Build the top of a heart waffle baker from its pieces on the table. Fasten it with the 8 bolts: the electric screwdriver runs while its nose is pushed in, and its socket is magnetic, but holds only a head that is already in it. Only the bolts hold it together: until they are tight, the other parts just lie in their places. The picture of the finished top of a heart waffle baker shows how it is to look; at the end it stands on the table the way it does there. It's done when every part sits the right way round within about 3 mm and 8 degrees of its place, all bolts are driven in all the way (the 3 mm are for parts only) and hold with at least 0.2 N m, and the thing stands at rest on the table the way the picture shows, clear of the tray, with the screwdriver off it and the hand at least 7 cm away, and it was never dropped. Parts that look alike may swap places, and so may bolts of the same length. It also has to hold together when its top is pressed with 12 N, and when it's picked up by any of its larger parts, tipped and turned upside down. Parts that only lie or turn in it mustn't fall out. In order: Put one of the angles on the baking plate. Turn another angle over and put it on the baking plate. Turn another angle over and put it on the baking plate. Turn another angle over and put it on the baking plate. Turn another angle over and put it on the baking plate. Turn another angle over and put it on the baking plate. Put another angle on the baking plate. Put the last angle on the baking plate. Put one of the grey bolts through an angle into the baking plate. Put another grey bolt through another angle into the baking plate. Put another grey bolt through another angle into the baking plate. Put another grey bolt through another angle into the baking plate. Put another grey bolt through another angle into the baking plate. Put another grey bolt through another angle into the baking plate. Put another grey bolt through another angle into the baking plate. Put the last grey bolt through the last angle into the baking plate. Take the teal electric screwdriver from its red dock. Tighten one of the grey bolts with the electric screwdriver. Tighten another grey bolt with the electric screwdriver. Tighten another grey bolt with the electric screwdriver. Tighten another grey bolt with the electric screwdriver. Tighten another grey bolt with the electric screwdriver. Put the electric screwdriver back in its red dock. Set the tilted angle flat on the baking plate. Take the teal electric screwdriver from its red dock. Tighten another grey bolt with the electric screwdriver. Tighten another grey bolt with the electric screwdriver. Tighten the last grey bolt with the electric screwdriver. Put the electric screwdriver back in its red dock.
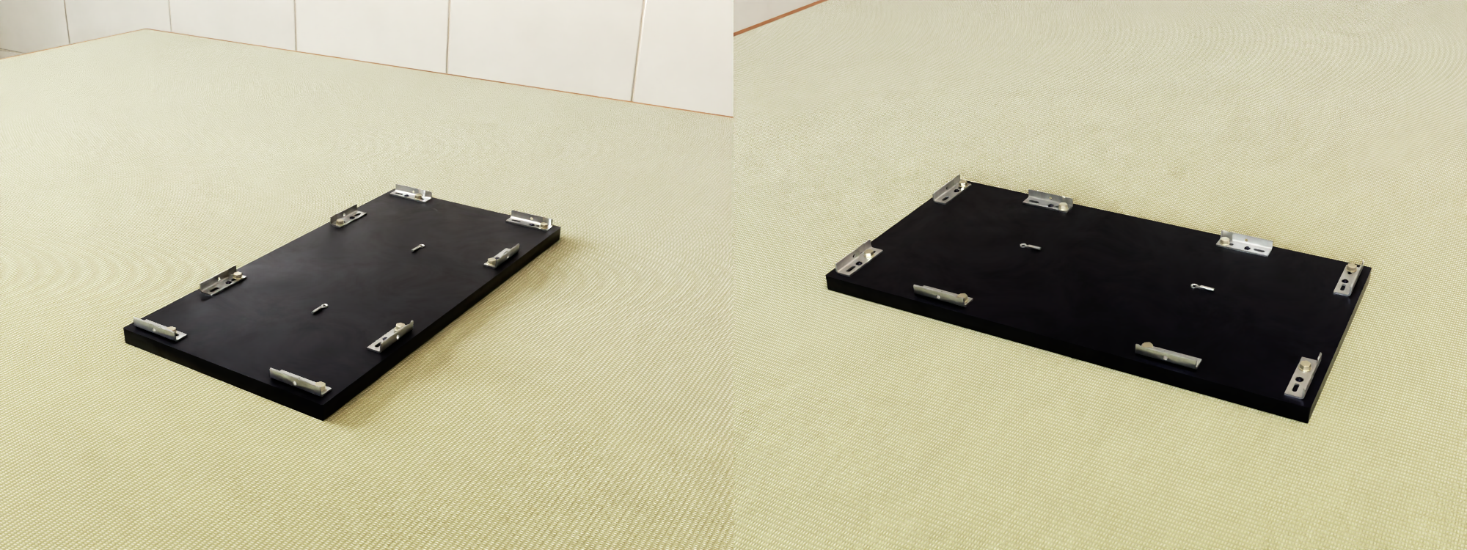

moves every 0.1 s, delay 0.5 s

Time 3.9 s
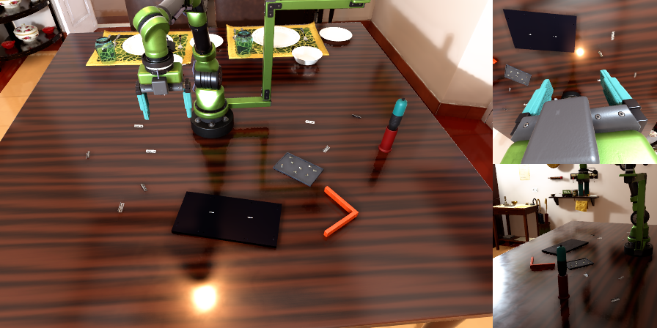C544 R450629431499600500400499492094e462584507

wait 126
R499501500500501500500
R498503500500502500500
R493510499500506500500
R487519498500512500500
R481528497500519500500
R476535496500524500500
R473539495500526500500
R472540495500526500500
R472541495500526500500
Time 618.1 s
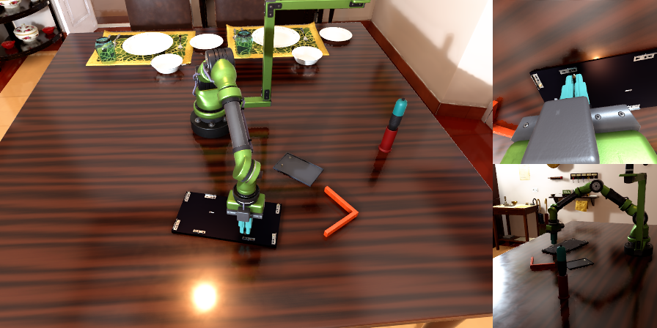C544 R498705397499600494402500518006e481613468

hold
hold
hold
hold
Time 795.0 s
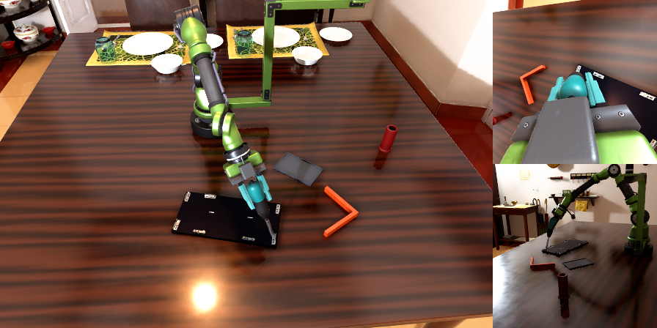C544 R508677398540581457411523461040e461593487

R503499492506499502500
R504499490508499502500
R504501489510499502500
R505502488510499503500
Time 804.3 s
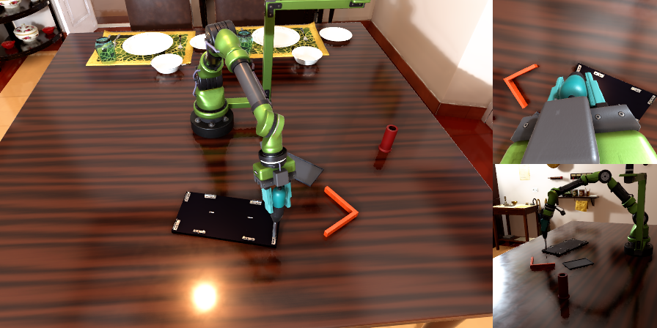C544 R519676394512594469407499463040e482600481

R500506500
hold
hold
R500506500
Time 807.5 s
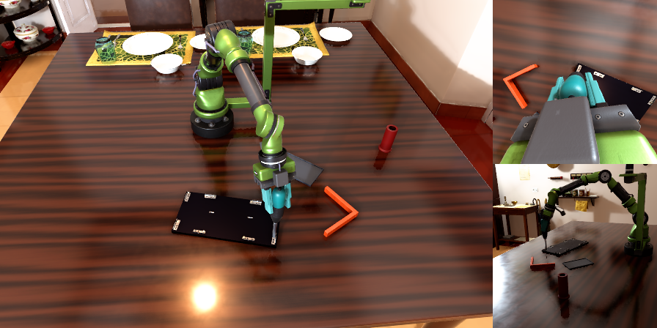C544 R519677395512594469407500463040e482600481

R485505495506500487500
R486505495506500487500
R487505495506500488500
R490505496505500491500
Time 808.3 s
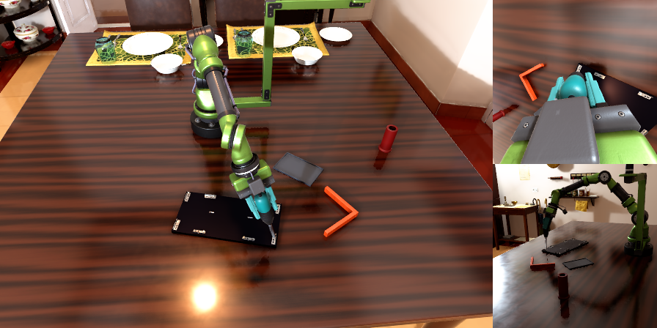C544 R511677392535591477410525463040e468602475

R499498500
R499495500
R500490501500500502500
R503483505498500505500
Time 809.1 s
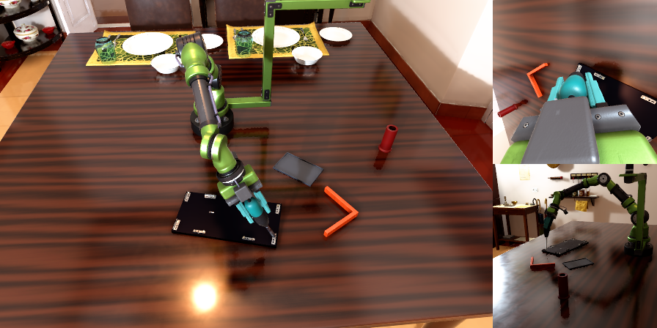C544 R507678390546587482414538466040e463605473

R497495541495501512500
R494497543496501511500
R494498542497501510500
R493499536498501507500
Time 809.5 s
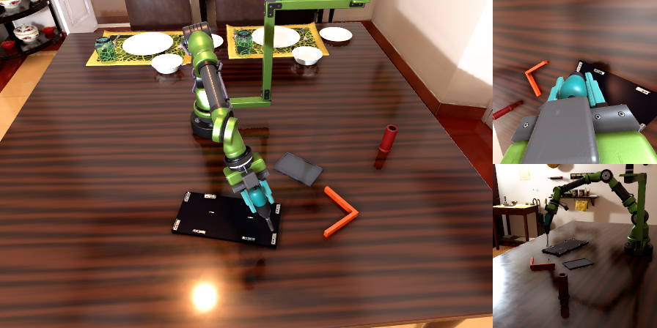C544 R509672393538590479411529465040e468599479

R492500528499500504500
R492500518500500502500
R496499510
R498499504
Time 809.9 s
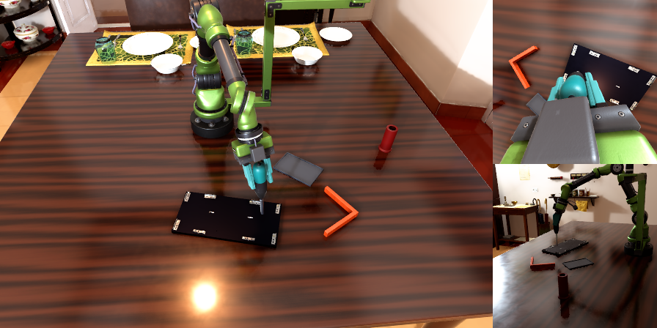C544 R508669412519594470407507464040e471588497

hold
hold
hold
hold
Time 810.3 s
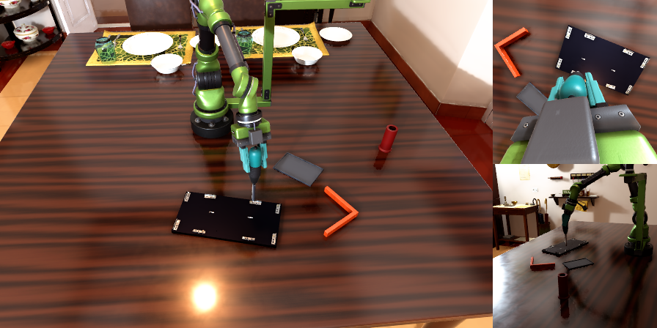C544 R505670424512594468406500465040e471584509

hold
hold
hold
hold
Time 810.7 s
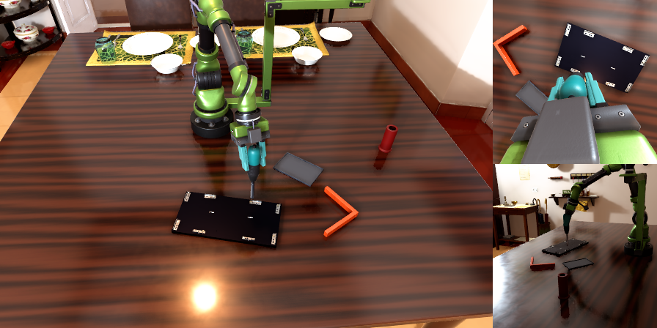C544 R504670426511594468406500465040e470584509

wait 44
R499499500
R498499499501500499500
R497501498502500497500
R496502497502500496500
R494503496503500496500
R493504495504500496500
R493505495504500495500
R493505495504500495500
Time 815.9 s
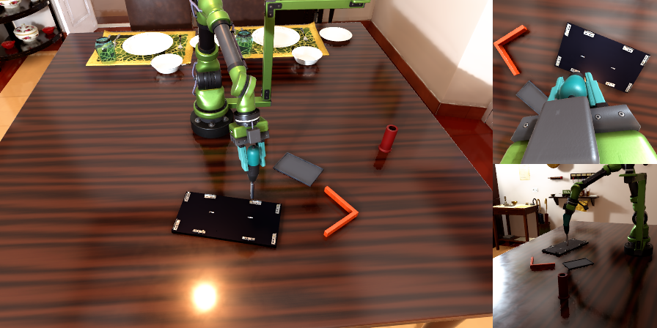C544 R504670425513594470406501465040e470584509

R494505495504500496500
R494505496503500496500
R496503498502500497500
hold
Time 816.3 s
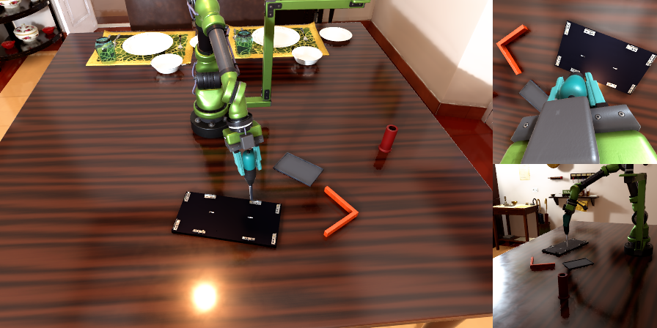C544 R501672423519595475407509465040e469585506

R500499500
hold
hold
hold
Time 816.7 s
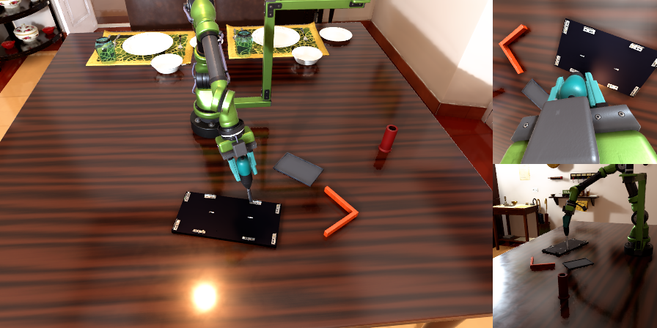C544 R498674422525595480408517466040e467586502

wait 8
R499500500
hold
R500500500
hold
hold
hold
R500500500
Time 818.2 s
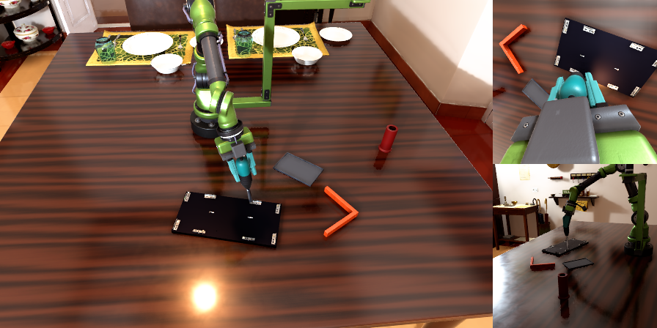C544 R498675421525595480408518466040e467586501

hold
hold
hold
hold
R499500501
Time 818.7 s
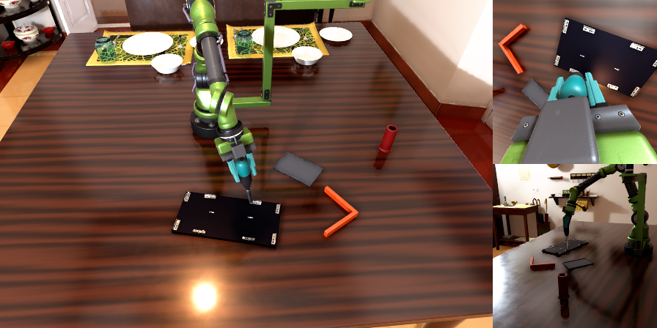C544 R498675421525595480408518466040e467586501

hold
R498501501
R498501501501500500500
R498501501
R498501501
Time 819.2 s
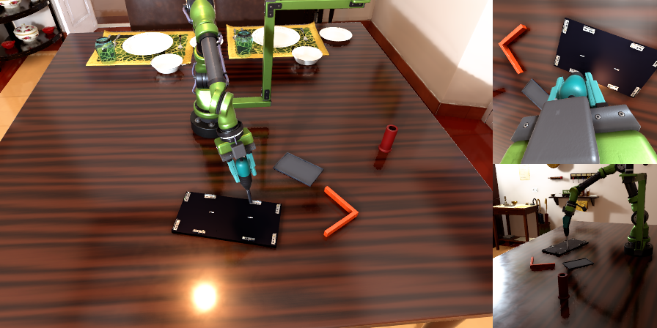C544 R498675421526595480408518466040e467586501

hold
hold
hold
hold
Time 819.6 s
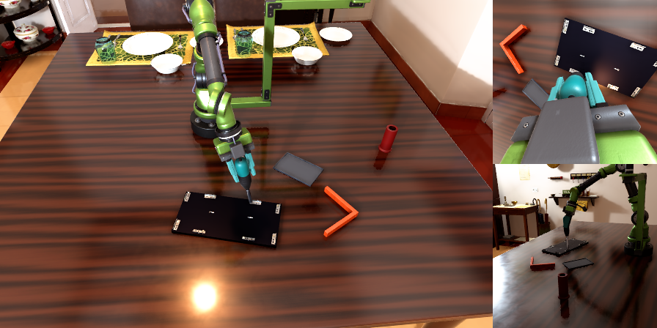C544 R498675422527594480408519466040e467586501

hold
hold
hold
hold
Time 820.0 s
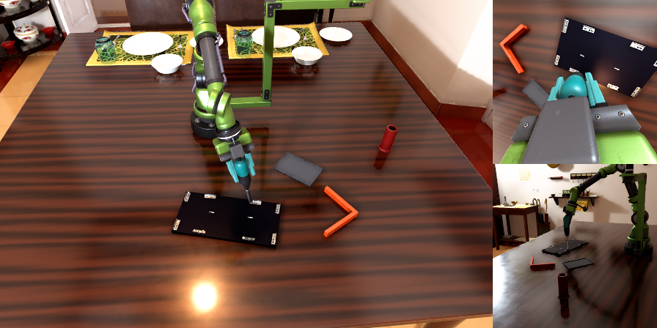C544 R497675422527594480408519466040e467586501

hold
hold
hold
hold
hold
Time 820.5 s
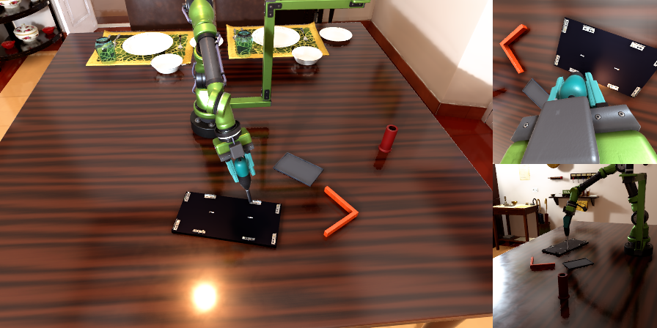C544 R497675422527594480408519466040e467586501

hold
hold
hold
hold
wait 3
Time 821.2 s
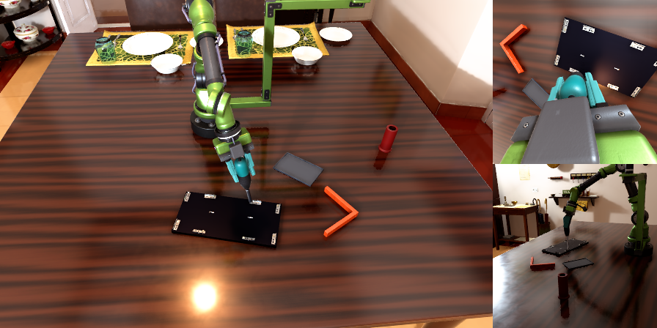C544 R497675422527594480408519466040e467586501

hold
hold
hold
R499500501500500501500
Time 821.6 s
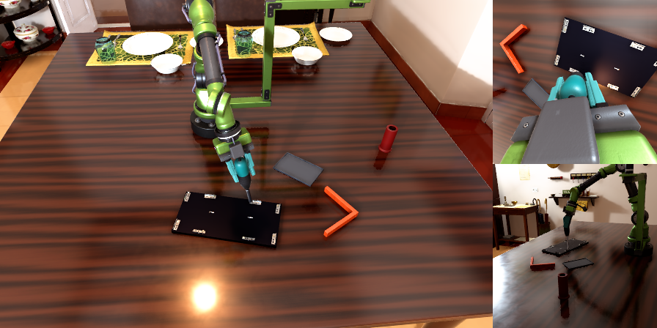C544 R497675422527594480408519466040e467586501

R498500501499500500500
R497500502498500499500
R496500503498500497500
R495501504497500496500
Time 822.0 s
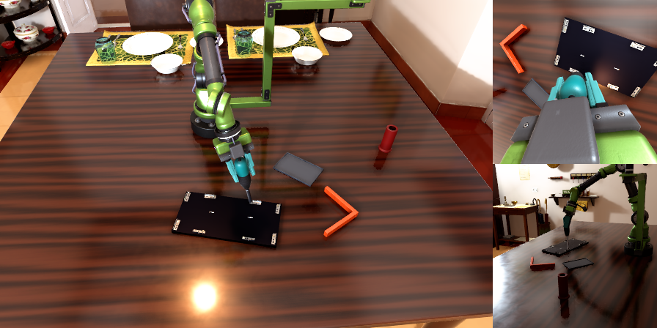C544 R497675422527594480408519466040e467586501

R495501504497501496500
R495501504497501496500
R495501504497500495500
R495501503497500496500
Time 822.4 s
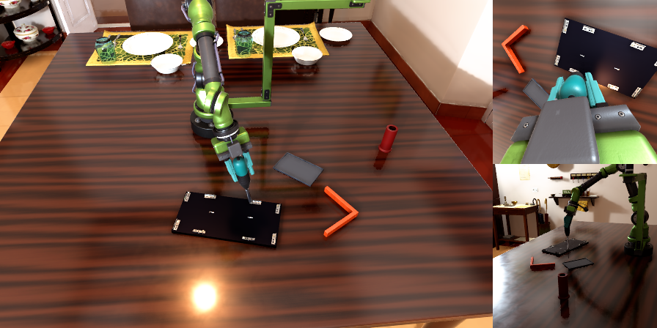C544 R497675422529593478408521466040e466586502

R497500503498500497500
R498500502499500498500
hold
hold
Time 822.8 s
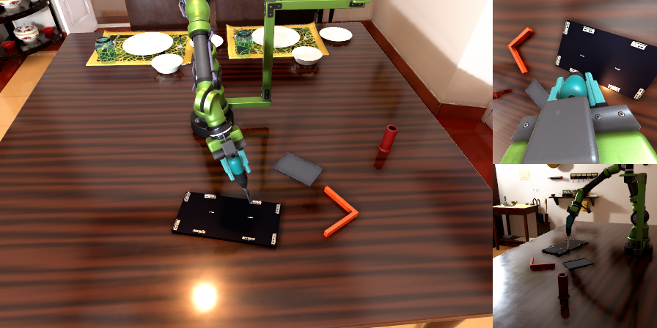C544 R494676424535590474409525466040e464585505

hold
hold
hold
R500500500
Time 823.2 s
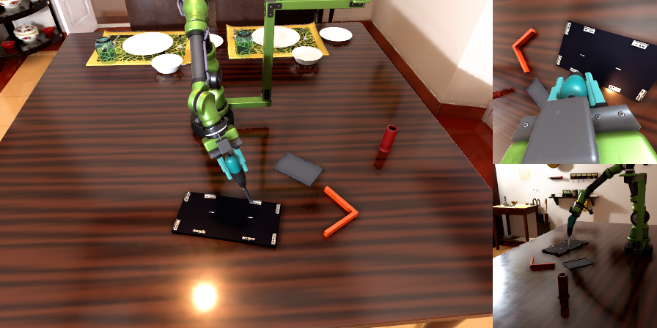C544 R493676425540587471411529465040e463584507

hold
hold
hold
hold
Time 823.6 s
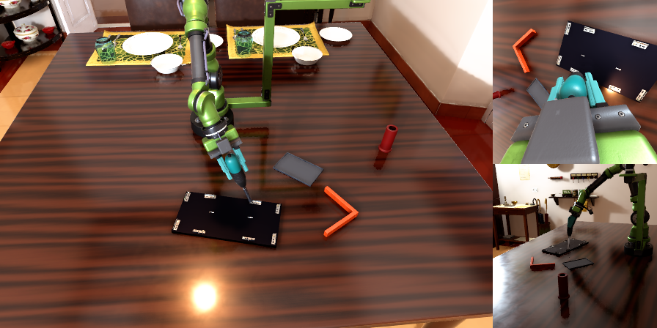C544 R493676425540587471411529465040e463584507

hold
hold
hold
hold
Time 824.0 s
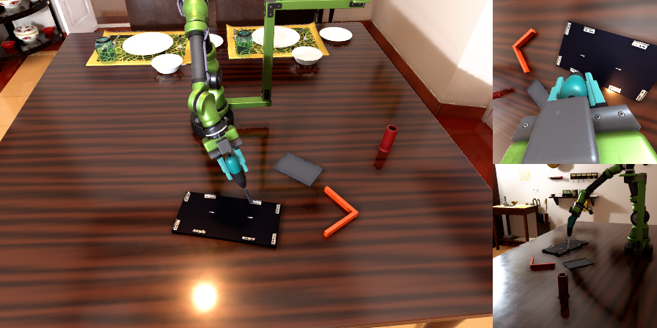C544 R493676425540587471411529465040e463584507

hold
hold
hold
hold
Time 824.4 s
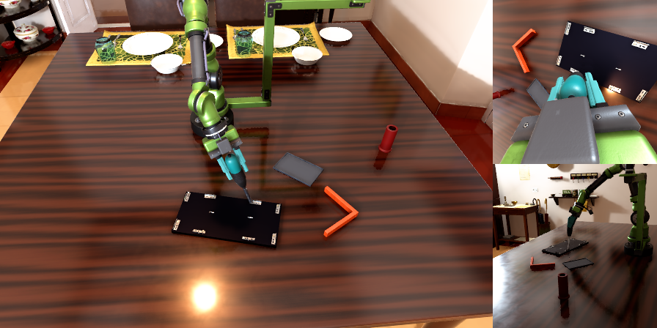C544 R493676425540587471411529465040e463584507

hold
hold
hold
hold
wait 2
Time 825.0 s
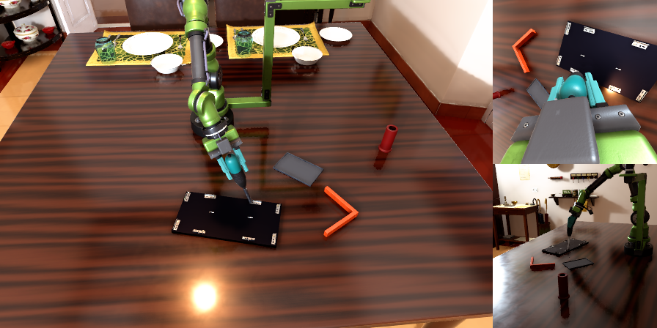C544 R493676425540587471411529465040e463584507

hold
R501499500500500501500
R503498501500500503500
R506498501499500506500
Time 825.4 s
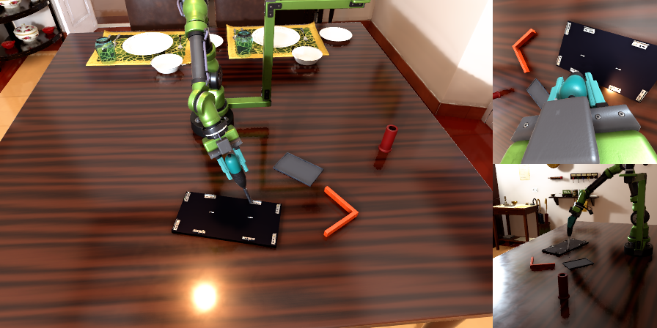C544 R493676425540587471411529465040e463584507

R509498501499500508500
R511499501500500509500
R512499501499500510500
R512500501499500510500
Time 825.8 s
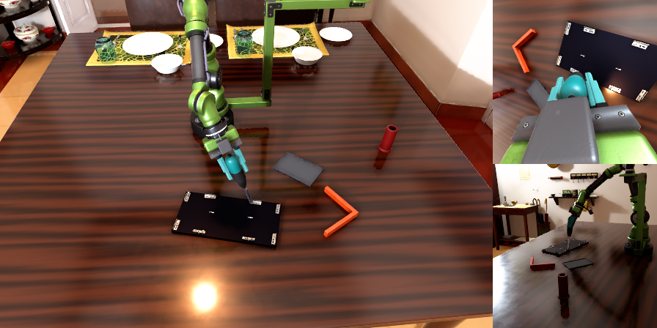C544 R493676425540587471411529465040e463584507

R512501501499500509500
R511501501499500508500
R509501501499500507500
R506500500500500504500
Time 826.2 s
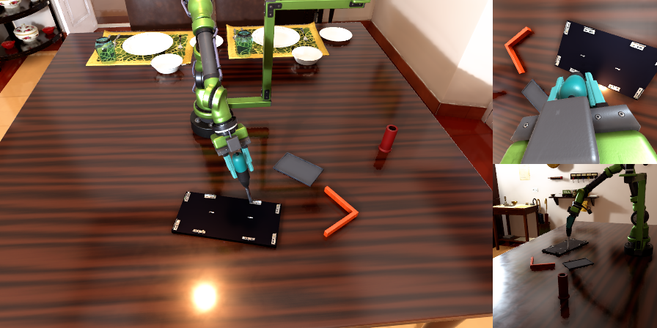C544 R497676426529591470408518465040e466584508

R503500500500500502500
hold
hold
hold
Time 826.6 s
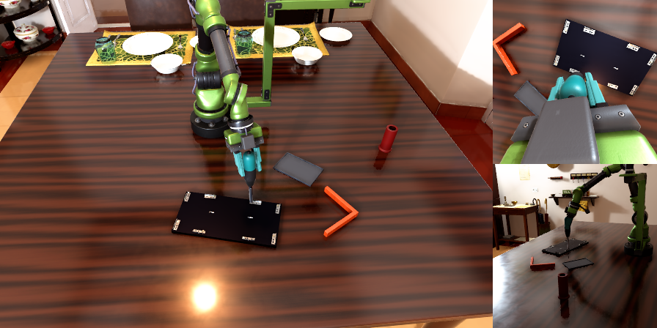C544 R502675426515594469406503465040e470584508

hold
hold
hold
hold
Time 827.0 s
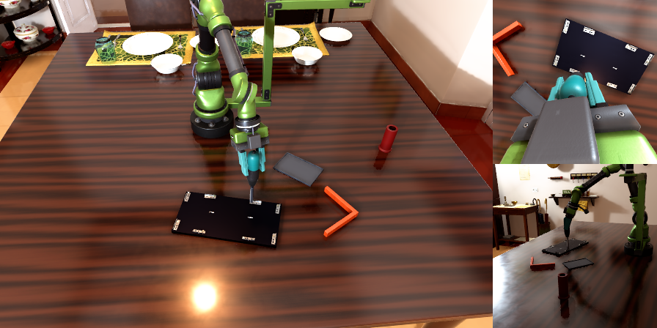C544 R504675426511594468406499465040e471584507

hold
hold
hold
hold
hold
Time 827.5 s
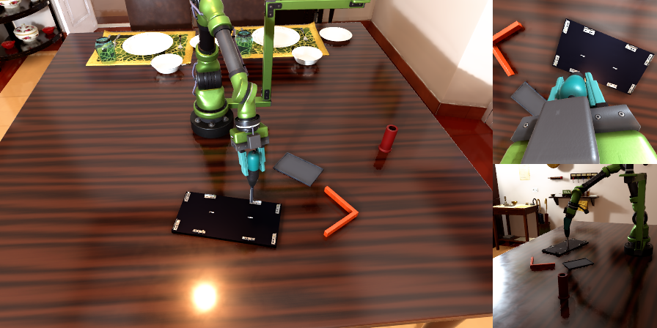C544 R504675426511594468406499465040e471584507

hold
hold
hold
hold
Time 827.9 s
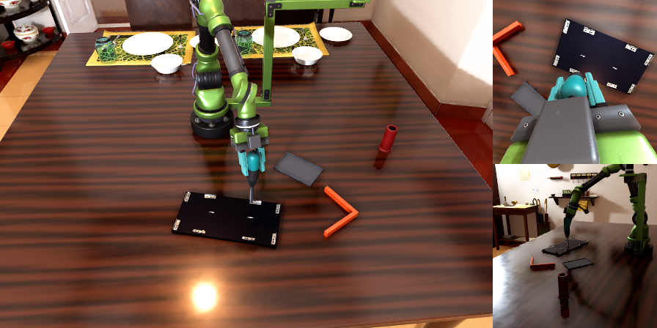C544 R504675426511594468406499465040e471584507

hold
hold
hold
hold
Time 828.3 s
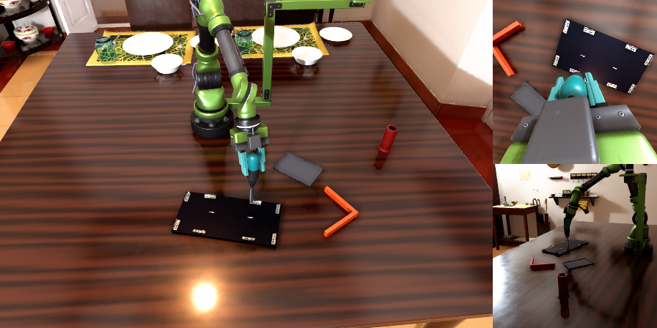C544 R504675426511594468406499465040e471584507

hold
hold
hold
hold
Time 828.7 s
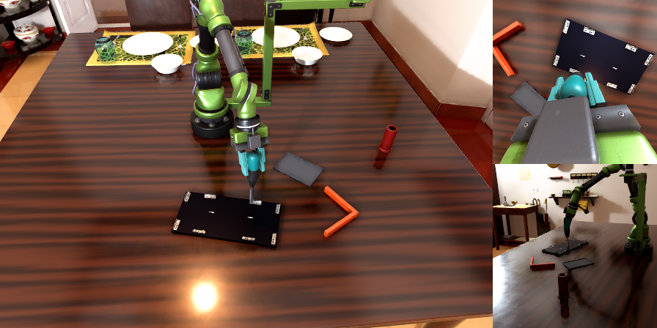C544 R504675426511594468406499465040e471584507

R500502500
R500504500
R500504500
R500504500
R500504500
R500504500
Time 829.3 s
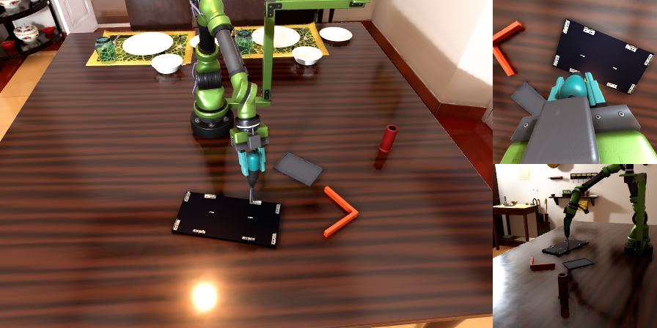C544 R504675426511594468406499465040e471584507

hold
R500504500
R500505500
hold
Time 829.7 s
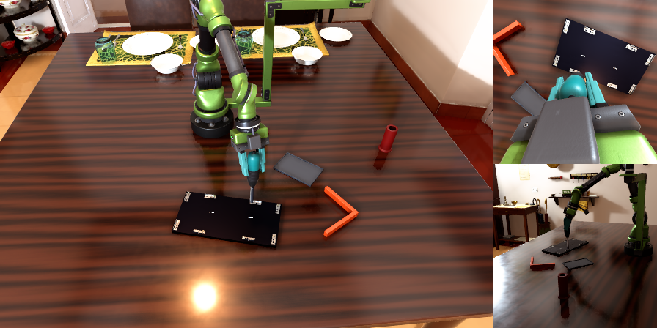C544 R504676426511594469406499465040e471584507

hold
hold
R500505500
hold
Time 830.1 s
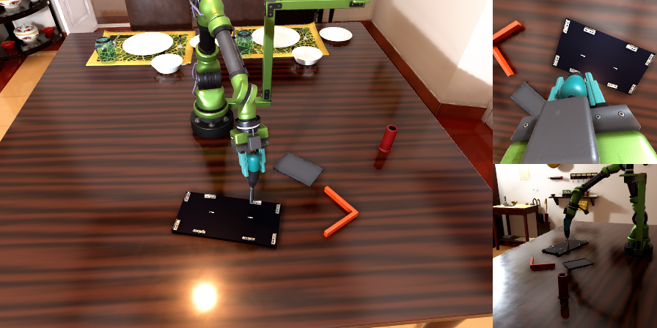C544 R504676426511594469406499465040e471585507

hold
hold
hold
hold
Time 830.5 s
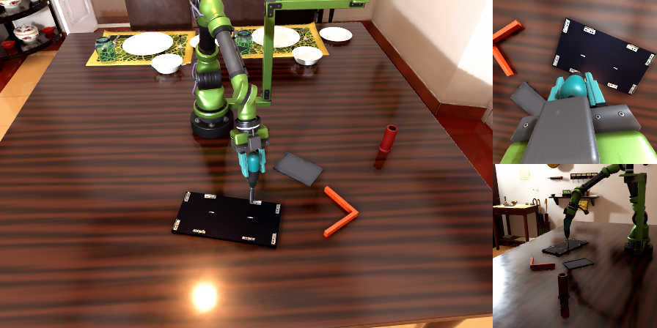C544 R504676426511594469406499465040e471585507

hold
hold
R500505500
hold
